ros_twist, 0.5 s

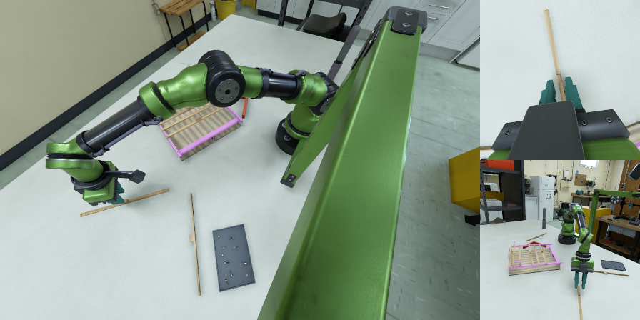R 395 507 57, 17 18 -97, 72 -69 1, 22. Camera 12 444 528, 23 -41 -88, -87 -49 0

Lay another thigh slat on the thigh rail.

twist: {linear: {x: 0.000, y: 0.006, z: -0.020}, angular: {x: 0.00, y: -0.01, z: 0.01}}
gripper: {position: 0.022}
